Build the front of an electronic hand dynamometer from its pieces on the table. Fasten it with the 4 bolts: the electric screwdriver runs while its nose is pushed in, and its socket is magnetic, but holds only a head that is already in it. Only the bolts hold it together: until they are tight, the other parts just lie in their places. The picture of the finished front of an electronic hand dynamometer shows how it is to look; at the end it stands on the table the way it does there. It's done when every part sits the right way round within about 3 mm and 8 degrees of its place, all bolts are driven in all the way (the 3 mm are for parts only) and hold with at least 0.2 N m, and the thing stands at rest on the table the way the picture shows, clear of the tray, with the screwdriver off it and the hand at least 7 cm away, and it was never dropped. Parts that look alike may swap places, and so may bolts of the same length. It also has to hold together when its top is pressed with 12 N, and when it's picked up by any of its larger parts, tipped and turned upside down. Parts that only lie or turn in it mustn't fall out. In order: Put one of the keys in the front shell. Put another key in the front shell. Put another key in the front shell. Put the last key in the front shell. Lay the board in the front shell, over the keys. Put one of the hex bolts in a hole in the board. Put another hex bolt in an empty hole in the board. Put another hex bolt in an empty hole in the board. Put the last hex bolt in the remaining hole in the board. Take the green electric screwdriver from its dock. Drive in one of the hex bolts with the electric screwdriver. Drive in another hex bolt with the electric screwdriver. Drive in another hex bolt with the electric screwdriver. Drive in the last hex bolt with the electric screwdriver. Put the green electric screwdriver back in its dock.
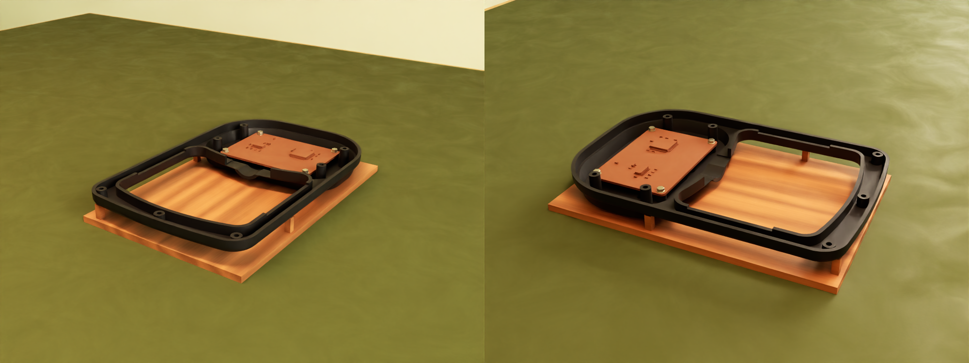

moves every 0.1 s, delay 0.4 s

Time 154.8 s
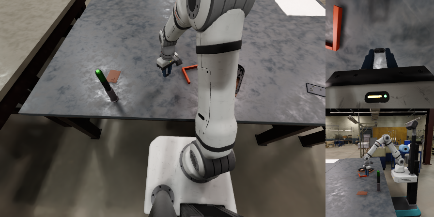C562 R514647388500600500420500440028e530526320

R555499510500524499500
R555499511500524500500
R554498511500524500500
R555499510500524500500
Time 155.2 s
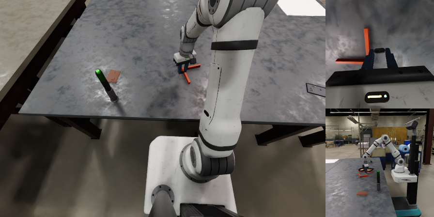C562 R537646392500600500404500472028e540527322

R555499510500524499500
R555499510500524499500
R554501510500524499500
R553503510501523500500
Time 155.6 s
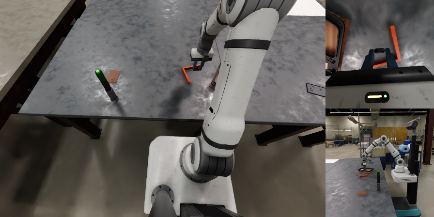C562 R560646397499600500400500507028e550530325

R553505510501519500500
R554507510500515499500
R550512509500511499500
R543517508500507500500
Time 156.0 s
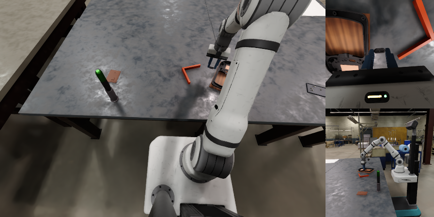C562 R583646401500600500409500541028e561535328

R529521506
R516524504501501499500
R505520502
R501513500
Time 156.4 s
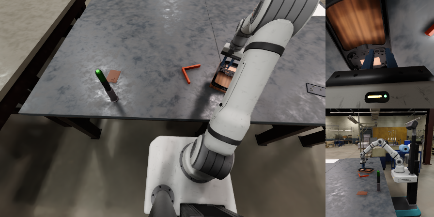C562 R606651405500600500419500559028e572543333

R500507500500500500500
hold
hold
hold
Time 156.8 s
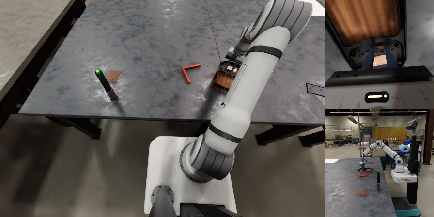C562 R610659406500600500420500560028e576549336

hold
hold
hold
hold
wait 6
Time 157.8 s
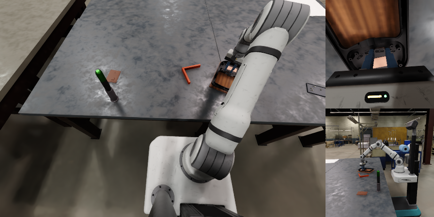C562 R610660406500600500420500560028e576549337

hold
R500501500
R499502500
R499502500
R500501500
R501501500
hold
R500501500
hold
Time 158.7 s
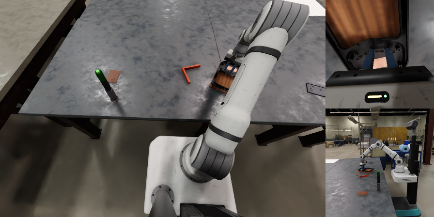C562 R610661406500600500420500560028e576549337

hold
hold
R500500500
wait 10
R500500500500500500514
R500500500500500500504
hold
hold
